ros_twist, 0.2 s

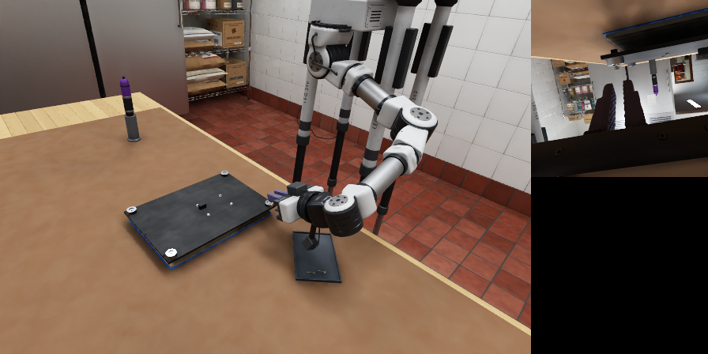R 627 191 73, -11 -93 -36, 99 -10 -5, 11. Base. Camera 1101 641 529, -59 -61 -52, -74 67 6

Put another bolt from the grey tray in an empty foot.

twist: {linear: {x: 0.042, y: 0.177, z: 0.018}, angular: {x: 0.18, y: -0.04, z: 0.51}}
gripper: {position: 0.011}
cmd_vel: {linear: {x: 0.000, y: 0.000}, angular: {z: 0.00}}
